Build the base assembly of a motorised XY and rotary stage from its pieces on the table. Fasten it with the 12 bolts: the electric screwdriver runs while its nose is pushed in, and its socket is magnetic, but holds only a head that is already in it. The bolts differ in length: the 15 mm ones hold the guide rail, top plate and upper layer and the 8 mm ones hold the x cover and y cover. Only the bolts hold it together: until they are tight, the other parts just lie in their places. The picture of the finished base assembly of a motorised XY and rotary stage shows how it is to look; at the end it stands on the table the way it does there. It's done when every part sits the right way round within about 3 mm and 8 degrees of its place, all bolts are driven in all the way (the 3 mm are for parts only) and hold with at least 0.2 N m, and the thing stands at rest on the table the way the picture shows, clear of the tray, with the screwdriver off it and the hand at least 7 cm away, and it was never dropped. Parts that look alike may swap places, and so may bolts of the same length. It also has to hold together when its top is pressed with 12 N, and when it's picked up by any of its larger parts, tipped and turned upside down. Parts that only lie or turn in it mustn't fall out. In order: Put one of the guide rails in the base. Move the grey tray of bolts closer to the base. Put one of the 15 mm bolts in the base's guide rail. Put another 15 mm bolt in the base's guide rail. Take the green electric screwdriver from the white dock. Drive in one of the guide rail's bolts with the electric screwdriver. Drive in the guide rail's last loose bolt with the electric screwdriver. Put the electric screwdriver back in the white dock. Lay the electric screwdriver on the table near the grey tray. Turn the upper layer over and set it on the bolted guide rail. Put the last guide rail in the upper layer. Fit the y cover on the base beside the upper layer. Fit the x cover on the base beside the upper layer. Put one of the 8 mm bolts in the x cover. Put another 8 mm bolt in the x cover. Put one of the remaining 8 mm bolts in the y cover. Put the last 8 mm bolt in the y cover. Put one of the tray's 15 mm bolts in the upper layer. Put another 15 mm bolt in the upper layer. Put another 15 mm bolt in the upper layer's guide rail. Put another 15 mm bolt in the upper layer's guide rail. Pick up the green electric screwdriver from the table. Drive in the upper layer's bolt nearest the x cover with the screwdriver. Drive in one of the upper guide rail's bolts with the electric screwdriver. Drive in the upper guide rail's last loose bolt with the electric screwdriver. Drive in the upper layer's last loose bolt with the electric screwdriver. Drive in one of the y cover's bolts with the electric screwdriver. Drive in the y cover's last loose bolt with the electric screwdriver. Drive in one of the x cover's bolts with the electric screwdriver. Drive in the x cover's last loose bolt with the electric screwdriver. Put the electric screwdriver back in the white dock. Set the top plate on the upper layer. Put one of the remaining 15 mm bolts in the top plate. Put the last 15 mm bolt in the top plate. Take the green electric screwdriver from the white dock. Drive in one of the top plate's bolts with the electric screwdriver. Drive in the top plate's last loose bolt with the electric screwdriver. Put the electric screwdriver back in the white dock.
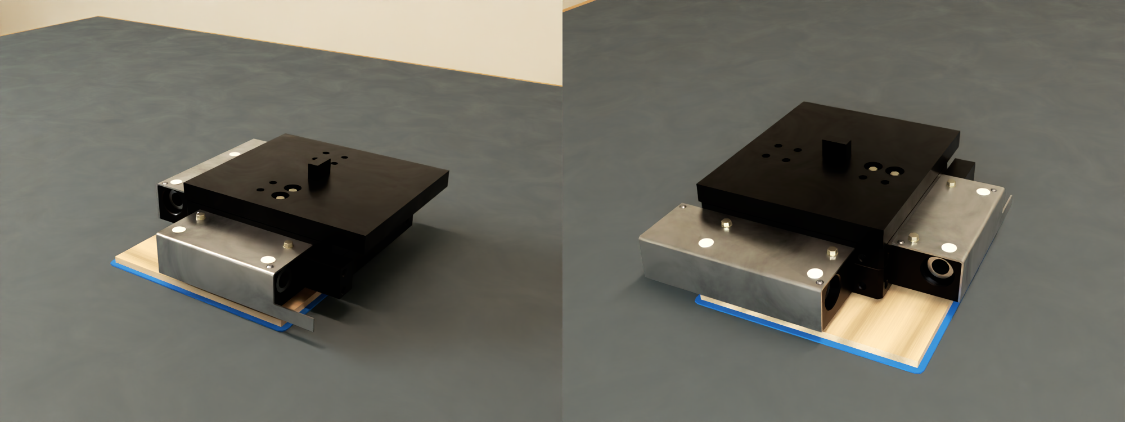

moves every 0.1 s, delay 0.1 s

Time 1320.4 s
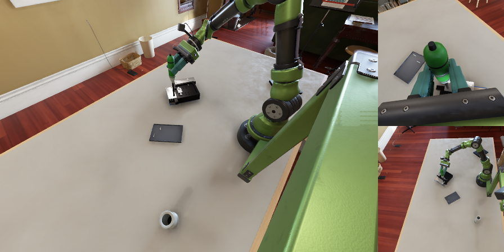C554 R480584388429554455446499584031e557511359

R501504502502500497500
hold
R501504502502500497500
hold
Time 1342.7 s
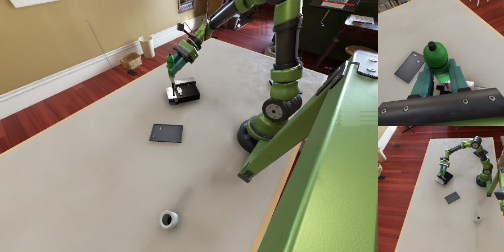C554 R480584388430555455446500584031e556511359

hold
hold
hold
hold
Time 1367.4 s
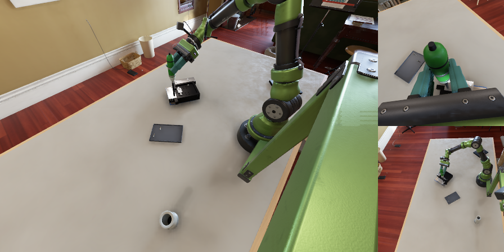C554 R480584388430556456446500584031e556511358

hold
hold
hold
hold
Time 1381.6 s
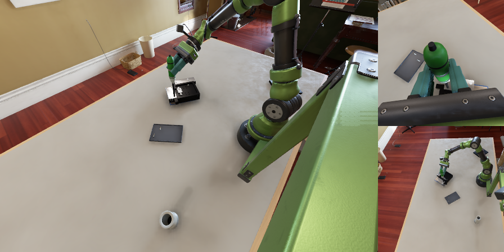C554 R480586389431556455446501584031e555512360

hold
hold
hold
hold
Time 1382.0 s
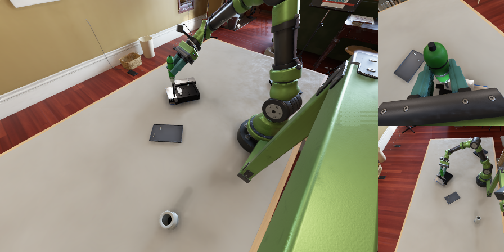C554 R480586389431556455446501584031e555512360

hold
hold
hold
hold
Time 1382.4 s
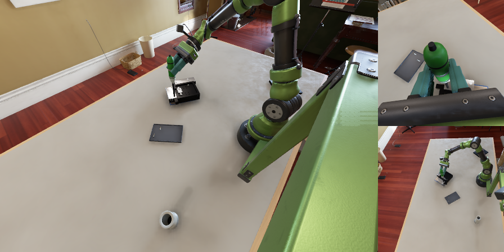C554 R480586389431556455446501584031e555512360

hold
hold
hold
hold
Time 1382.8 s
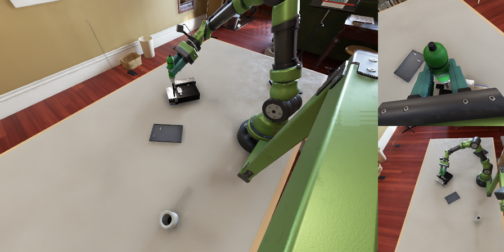C554 R480586389431556455446501584031e555512360

hold
hold
hold
hold
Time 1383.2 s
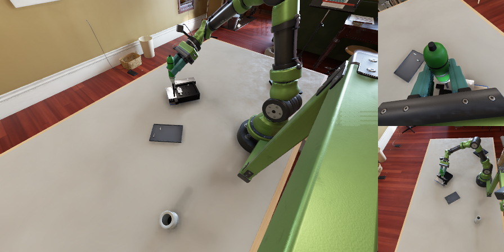C554 R480586389431556455446501584031e555512360

hold
hold
hold
hold
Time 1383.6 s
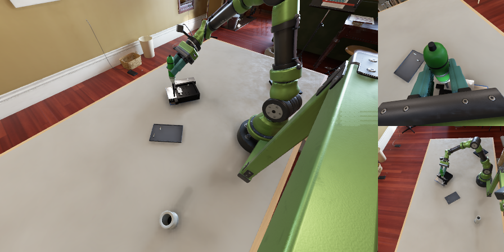C554 R480586389431556455446501584031e555512360

hold
hold
hold
hold
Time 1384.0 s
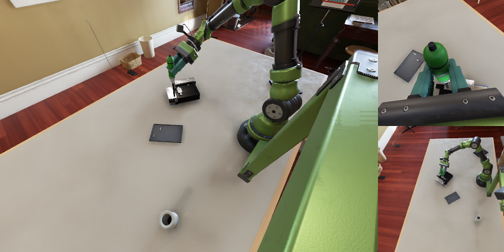C554 R480586389431556455446501584031e555512360

hold
hold
hold
hold
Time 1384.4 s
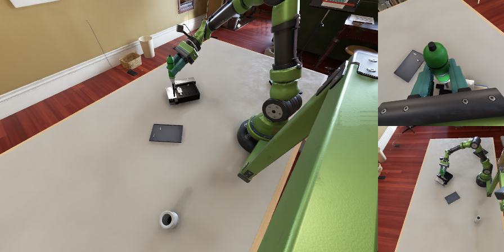C554 R480586389431556455446501584031e555512360

hold
hold
hold
hold
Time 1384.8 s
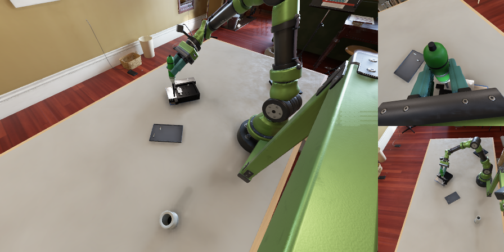C554 R480586389431556455446501584031e555512360

hold
hold
hold
hold
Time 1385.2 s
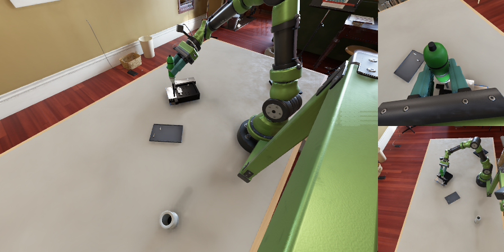C554 R480586389431556455446501584031e555512360

hold
hold
hold
hold
hold
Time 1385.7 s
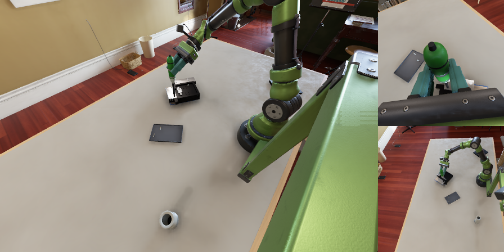C554 R480586389431556455446501584031e555512360

hold
hold
hold
hold
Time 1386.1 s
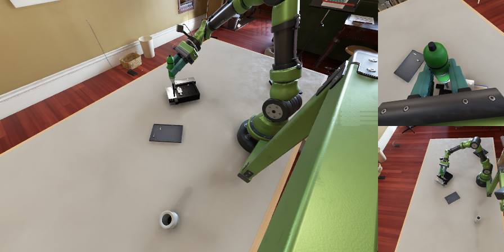C554 R480586389431556455446501584031e555512360

hold
hold
hold
hold
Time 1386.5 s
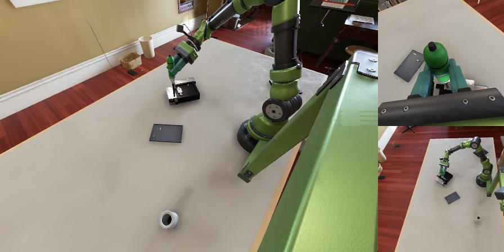C554 R480586389431556455446501584031e555512360

hold
hold
hold
hold
hold
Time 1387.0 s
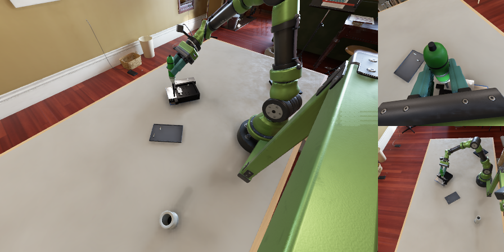C554 R480586389431556455446501584031e555512360

hold
hold
hold
hold
hold
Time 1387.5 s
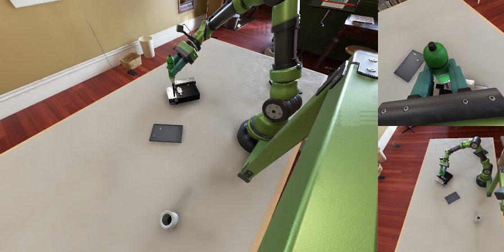C554 R480586389431556455446501584031e555512360

hold
hold
hold
hold
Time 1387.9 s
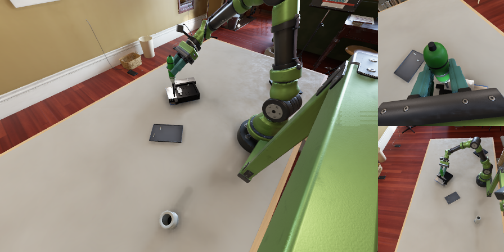C554 R480586389431556455446501584031e555512360

hold
hold
hold
hold
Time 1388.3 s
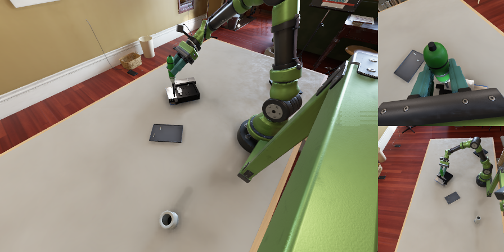C554 R480586389431556455446501584031e555512360

R501506500
R501504500
R501501501
R501496501
R500493504
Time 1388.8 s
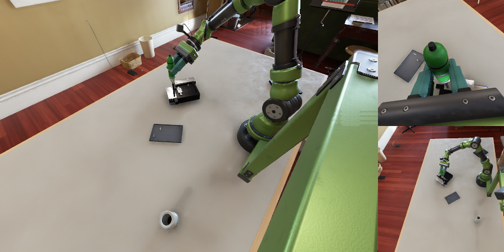C554 R480585389431556455446501584031e555512360

R498490508502501499500
R494487517
R490489523
R489492527501500500500
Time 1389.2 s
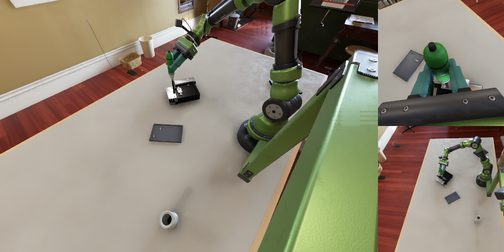C554 R479582393431558456446500584031e555512360

R489493528501501501500
R491495523
R495497516
R498498508
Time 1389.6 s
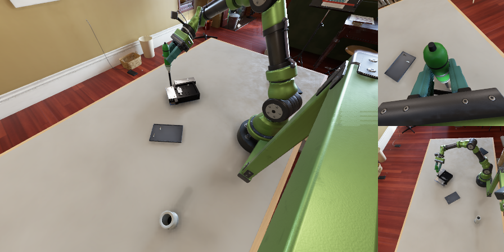C554 R474579404431558457447499585031e551517367

R499499503
hold
hold
hold
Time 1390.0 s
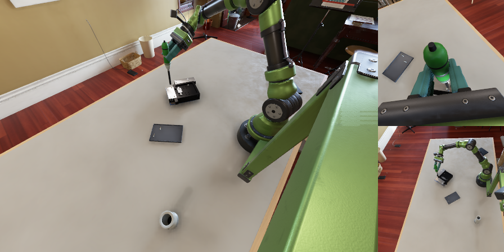C554 R473579406431558458447499585031e551519368

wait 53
R501500499501500500500
R502501497502500501500
R503502495503500502500
R505503493505500502500
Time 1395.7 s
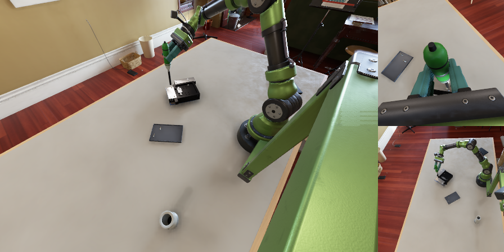C554 R474580405430558459447497585031e551518368

R506505492505500502500
R506506492505500503500
R504505494504500502500
R503503497
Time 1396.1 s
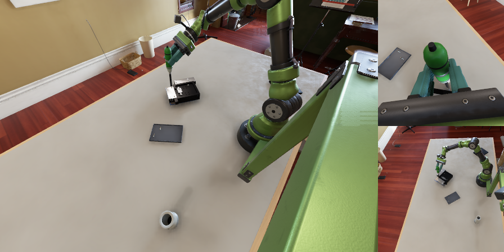C554 R476582402428559464448488584031e554515364

R501503499
hold
hold
R500500500
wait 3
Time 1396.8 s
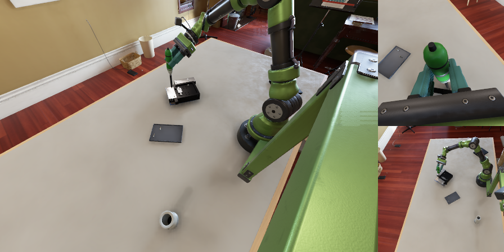C554 R477583401428559464447487584031e554514363

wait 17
R499499500
hold
hold
hold
hold
hold
hold
hold
hold
hold
hold
hold
hold
R500500500
R500501500
R500502500
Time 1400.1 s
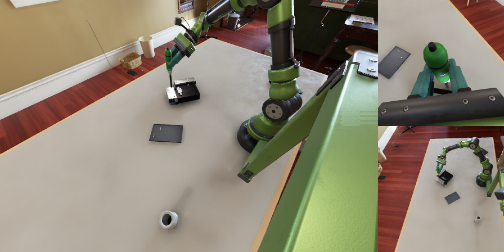C554 R476583401428559464448487584031e554514363

hold
R500501500
R500501501
R500501502
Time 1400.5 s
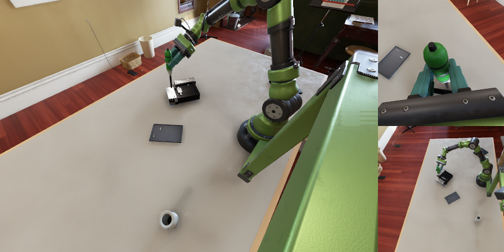C554 R476584401428559464447487584031e554514363

R499501503499500500500
R498501505497500499500
R498501507496500499500
R498501507496500499500
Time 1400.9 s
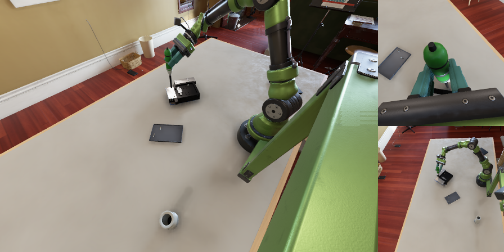C554 R476584403429558461447491584031e553516365

R497499507496500499500
R497499506496500499500
R498499505497500500500
hold
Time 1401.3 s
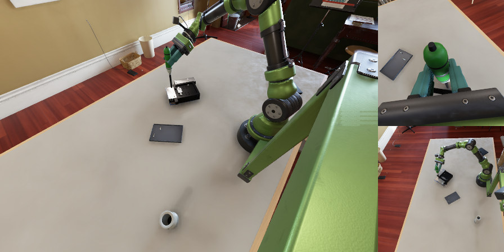C554 R475584406430557457447499585031e551519369

hold
hold
hold
hold
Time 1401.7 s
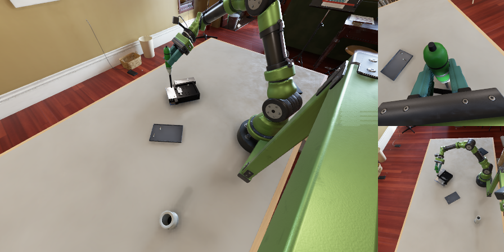C554 R475584406430557457447499585031e551520370

R500501501
R500503501
R499506500
R499507500
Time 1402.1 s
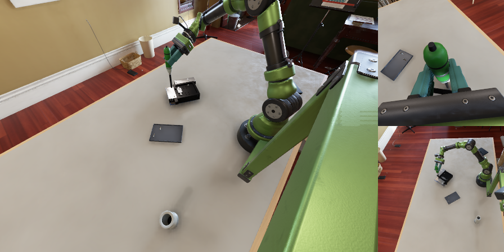C554 R475584406430557457447499585031e551520370

hold
hold
R499505500
R499506500
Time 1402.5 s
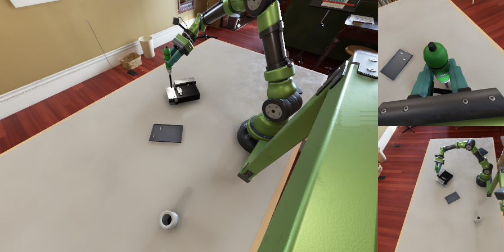C554 R475585406430557457447500585031e550520370

R499506500
R500506500
R500506500
R499507500
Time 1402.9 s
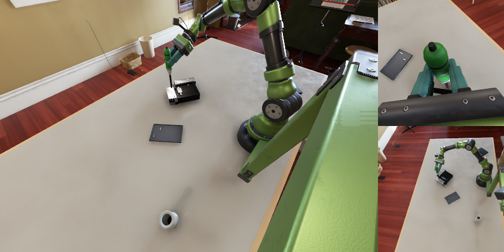C554 R475585406430557457447499585031e550520370

hold
hold
hold
hold
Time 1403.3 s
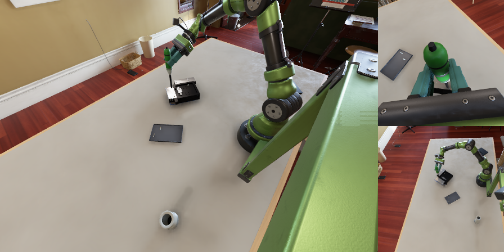C554 R475585406430557457447500585031e550520370

hold
hold
hold
R499507500
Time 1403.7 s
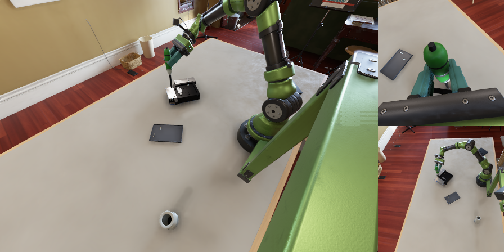C554 R475586406430557457447500585031e550520370

hold
hold
hold
hold
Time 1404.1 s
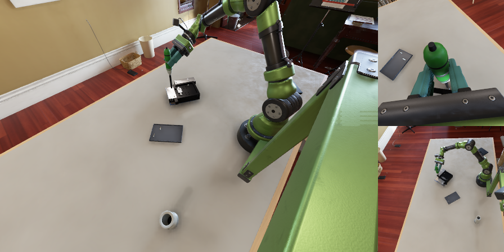C554 R475586406430557457447500585031e550520371

hold
hold
hold
hold
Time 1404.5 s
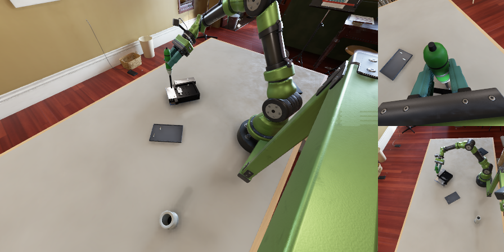C554 R475586406431557456446499584031e550520371

hold
R500506500
R500507500
hold
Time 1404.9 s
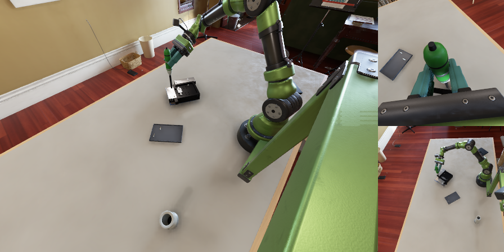C554 R475586406430557457447499585031e550520371

R499507500
hold
hold
hold
hold
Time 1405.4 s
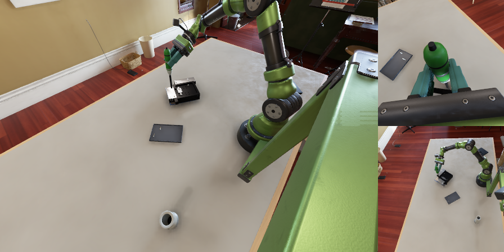C554 R475586406430557456447500585031e550520371

hold
hold
hold
hold
hold
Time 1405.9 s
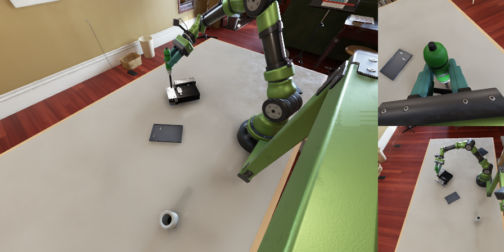C554 R475586406430557456447500585031e550520371

hold
hold
hold
hold
hold
